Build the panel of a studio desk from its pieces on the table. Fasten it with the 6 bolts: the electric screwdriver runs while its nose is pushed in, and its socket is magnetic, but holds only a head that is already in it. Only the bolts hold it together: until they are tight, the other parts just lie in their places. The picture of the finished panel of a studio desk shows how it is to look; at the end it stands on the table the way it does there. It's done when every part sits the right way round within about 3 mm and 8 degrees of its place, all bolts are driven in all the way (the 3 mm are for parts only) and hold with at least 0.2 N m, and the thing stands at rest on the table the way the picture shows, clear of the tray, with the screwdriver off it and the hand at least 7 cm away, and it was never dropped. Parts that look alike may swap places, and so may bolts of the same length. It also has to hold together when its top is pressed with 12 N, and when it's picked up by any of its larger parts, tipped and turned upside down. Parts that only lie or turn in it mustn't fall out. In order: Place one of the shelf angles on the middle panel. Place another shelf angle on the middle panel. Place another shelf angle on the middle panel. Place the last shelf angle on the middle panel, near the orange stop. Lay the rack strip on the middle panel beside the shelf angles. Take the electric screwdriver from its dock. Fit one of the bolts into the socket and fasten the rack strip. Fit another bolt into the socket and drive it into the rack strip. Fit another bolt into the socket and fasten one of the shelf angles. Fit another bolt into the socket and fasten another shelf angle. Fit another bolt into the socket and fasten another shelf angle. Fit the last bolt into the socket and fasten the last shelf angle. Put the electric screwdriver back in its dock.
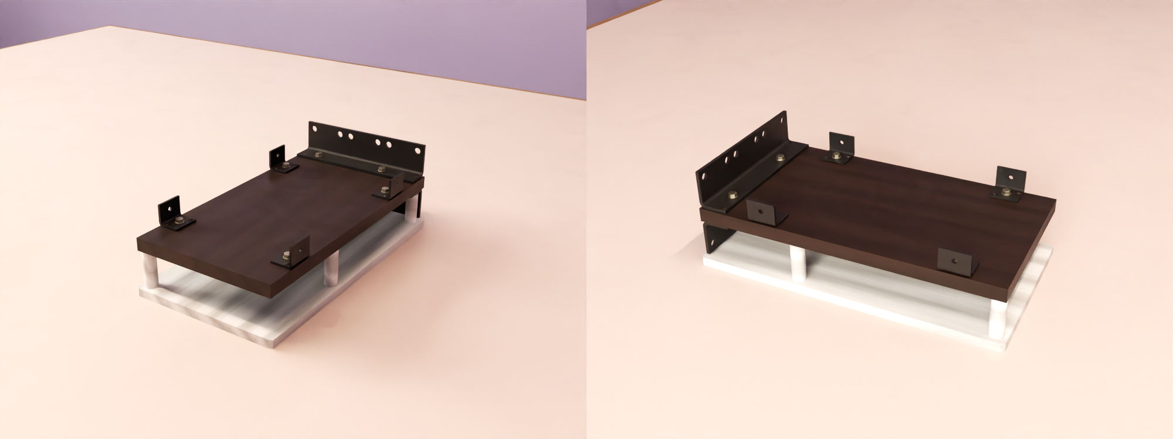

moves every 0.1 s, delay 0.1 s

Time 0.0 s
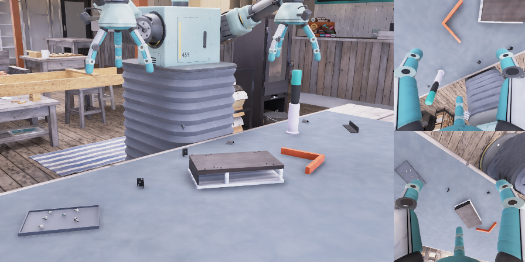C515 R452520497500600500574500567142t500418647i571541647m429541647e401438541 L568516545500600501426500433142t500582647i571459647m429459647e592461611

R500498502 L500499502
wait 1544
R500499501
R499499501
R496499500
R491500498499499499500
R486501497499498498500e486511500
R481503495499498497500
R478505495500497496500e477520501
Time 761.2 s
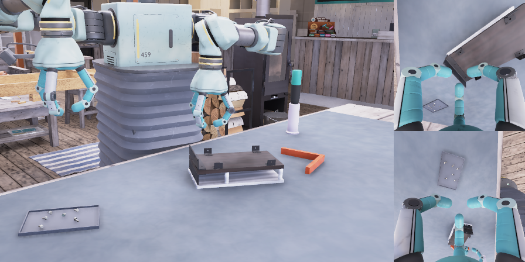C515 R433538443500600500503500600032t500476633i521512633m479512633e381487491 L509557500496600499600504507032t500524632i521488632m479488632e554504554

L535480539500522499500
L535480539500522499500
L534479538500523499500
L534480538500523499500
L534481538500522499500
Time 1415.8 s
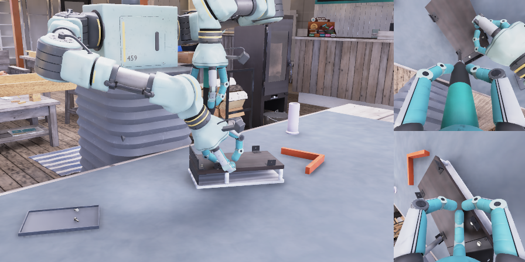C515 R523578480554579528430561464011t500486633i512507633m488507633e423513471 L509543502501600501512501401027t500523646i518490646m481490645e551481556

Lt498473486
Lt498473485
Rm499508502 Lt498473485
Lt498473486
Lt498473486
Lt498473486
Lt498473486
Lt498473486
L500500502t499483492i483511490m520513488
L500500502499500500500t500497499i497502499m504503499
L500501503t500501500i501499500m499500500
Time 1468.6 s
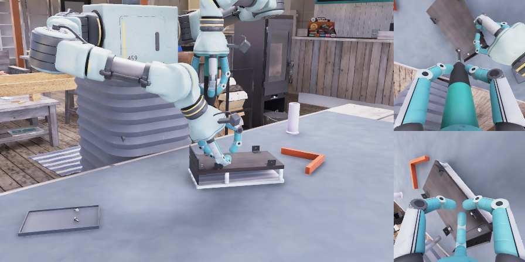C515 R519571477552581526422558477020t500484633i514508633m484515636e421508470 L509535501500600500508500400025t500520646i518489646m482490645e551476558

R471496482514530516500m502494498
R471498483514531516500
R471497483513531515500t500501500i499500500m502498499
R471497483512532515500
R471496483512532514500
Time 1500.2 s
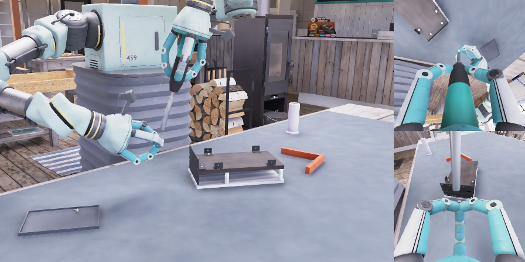C515 R478565474582541540514554417000t500493633i507504633m494504633e367524480 L489522476472596497508499400025t500519646i518488646m482489645e530477543

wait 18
L500499503
L500502502
L500505501
L499508500
L499510500
L498510500
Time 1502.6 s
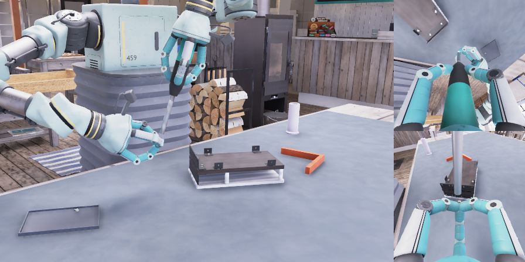C515 R478565474582541540514554417000t500493633i507504633m494504633e367524480 L489525475472596497508499400025t500519646i518488646m482489645e530478543

L499507501
R500497501 L499503502
hold
L500498502
hold
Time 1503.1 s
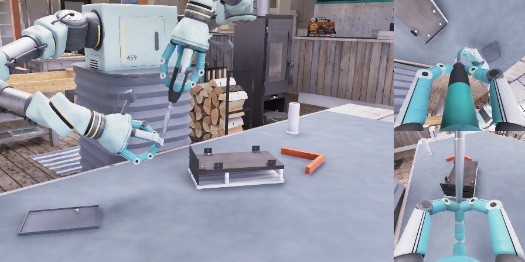C515 R478565474582541540514554417000t500493633i507504633m494504633e367524480 L489528475472596497508499400025t500519646i518488646m482489645e530480543

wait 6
Lm532514478
hold
hold
Lt499478488
Lt499478488
Lt499478488
Lt499478488
Lt499478488
Lt499478488
Lt499478488
Lt499478488
Lt499478488
Lt499478488
Lt499478488
Lt499478488
Lt499478488
Lt499478488
Lt499478488
Lt499478488m531515479
Lt499478488
Lt499478488i467516476m531515478
Lt499478488
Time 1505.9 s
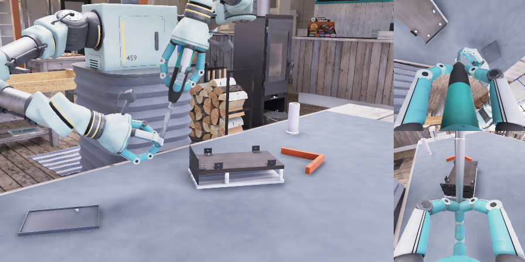C515 R478565474582541540514554417000t500493633i507504633m494504633e367524480 L489528475472596497508499400025t500519646i518489646m483489645e530480542

Lt499478488
Lt499478488
Lt499478488
Lt499478488
Lt499478488
Lt499478488
Lt499478488
Lt499478488
Lt499478488
Lt499478488
Lt499478488
Lt499478488
Lt499478488
Lt499478488
Lt499478488
Lt499478488
Lt499478488
Lt499478488
Lt499478488m532515478
L499498503t499478488
Lt499478488
Lt499478488
Lt499478488
Lt499478488
Lt499478488
Lt499478488
Lt499478488
Lt499478488
Lt499478488
Lt499478488
Lt499478488
Lt499478488
Lt499478488
Lt499478488
Lt499478488
Lt499478488
Lt499478488
Lt499478488
Lt499478488
Lt499478488
Lt499478488
Lt499478488
Lt499478488
Lt499478488
Lt499478488
Lt499478488
Lt499478488
Lt499478488
Lt499478488
Lt499478488
Lt499478488
Lt499478488
Lt499478488
Lt499478488
Lt499478488
Lt499478488
Lt499478488
Lt499478488
Lt499478488
Lt499478488
Lt499478488
Lt499478488
Lt499478488
Lt499478488
Lt499478488
Lt499478488
Lt499478488
Lt499478488
Lt499478488i468517476
Lt499478488
L500498502t499478488
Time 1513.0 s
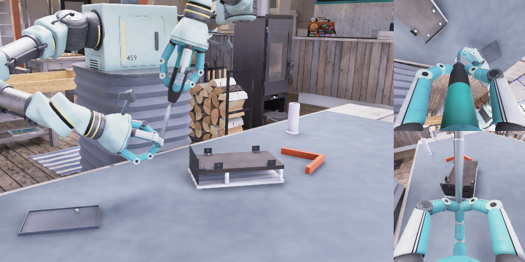C515 R478565474582541540514554417000t500493633i507504633m494504633e367524480 L488528475472596497508499400025t500519646i518489646m483489645e530480542

L499500501t499478488
L499501501500499500500t499478488
L499501502501496500500t499478488
R501498502 L500501502502492500500t499478488
L500500503504486500500t499478488
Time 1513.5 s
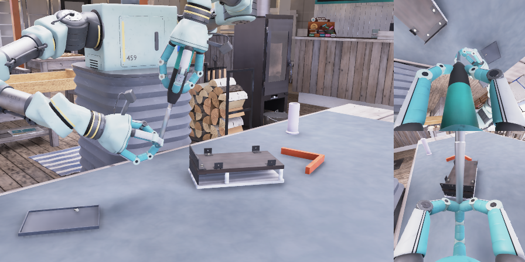C515 R478565474582541540514554417000t500493633i507504633m494504633e367524480 L488528474472596497511500401025t500519646i518489646m483489645e530481542

L500499503506481500500t499478488
L500499502506479500500t499478488
L500499502506478501500t499478488
L500499502506479501500t499478488
R500498502 L500499503506478501500t499478488
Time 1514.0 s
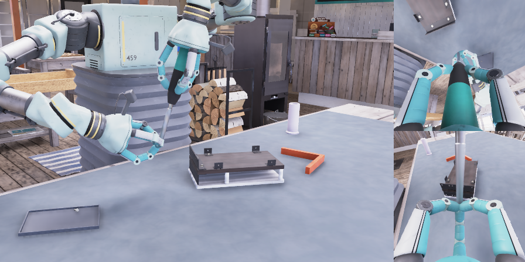C515 R478565474582541540514554417000t500493633i507504633m494505633e367524480 L488529474473596497539508408025t500519646i518489646m483489645e530481542

L500498502506479500500t499478488
L500498502506479501500t499478488
L500498502506479501500t499478488
L500499502506478501500t499478488i467516476
L500499502506478500500t499478488
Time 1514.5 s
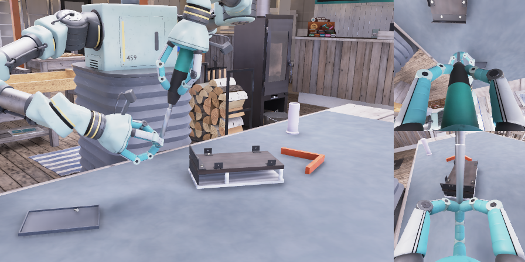C515 R478565474582540540514554417000t500493633i507504633m494504633e367524480 L488529475473596498567517428025t500519646i518489646m483489645e529481542

L500499502506479500500t499478488
L500498502506479501500t499478488
L501498502506479501500t499478488
L501498502506478501500t499478488
L500499502506478500500t499478488e495506497
